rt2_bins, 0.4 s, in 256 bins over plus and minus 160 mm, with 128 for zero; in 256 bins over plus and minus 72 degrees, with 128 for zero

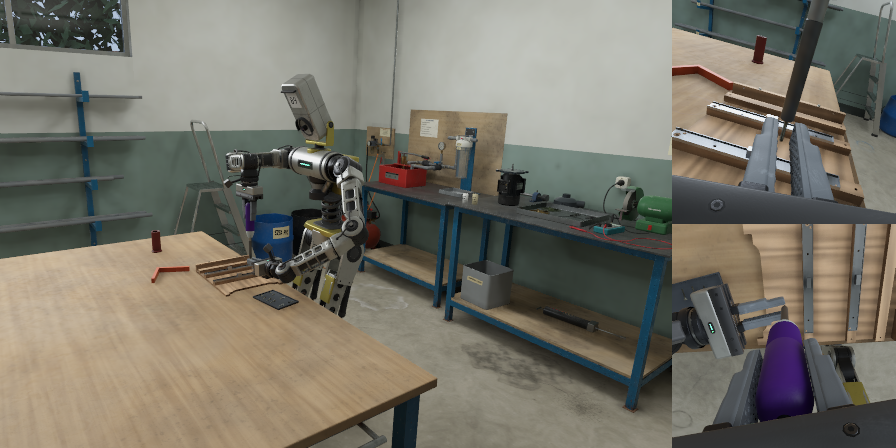R 420 99 276, 1 0 -100, 17 -98 0, 34. L 417 108 98, 16 -99 -5, -99 -16 0, 12. Base. Camera 1187 1719 708, -57 -78 -25, -81 58 3

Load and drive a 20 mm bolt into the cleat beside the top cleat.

0 134 118 127 128 128 128 200 127 137 128 130 128 127 228 128 128 128
